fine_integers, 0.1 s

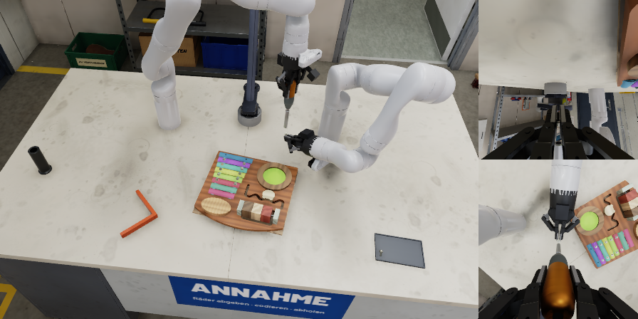R 166 147 301, 1 2 -100, 77 -64 -1, 34. L 186 167 89, -64 -64 -42, 71 -71 0, 4. Camera 1191 87 1103, -65 -7 -75, -11 99 0
16615,14670,30107,-28365,-13216,-210,3411,18643,16730,8908,21735,9012,-13881,384

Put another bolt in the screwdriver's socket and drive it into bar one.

16668,14710,30115,-28366,-13215,-213,0,18647,16722,8913,21736,9011,-13881,61
